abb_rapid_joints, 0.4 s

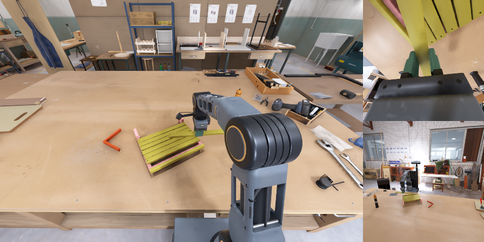R joints -11 19 96 0 66 95, 509 84 901, 0 0 -100, 99 10 0, 26. Torso joints 345. Base. Camera 25 167 1382, 76 1 -65, 1 -100 0
MoveAbsJ [-10.6,18.6,95.6,-0.1,65.7,94.8], vmax, fine, tool0;
g_MoveTo 26.0;
Set_torso [345.1];
Set_base [0.0,0.0,0.0];

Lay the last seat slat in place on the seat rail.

MoveAbsJ [-18.9,14.8,102.2,0.4,63.0,88.7], vmax, fine, tool0;
g_MoveTo 0.0;
Set_base [0.2,0.0,0.0];
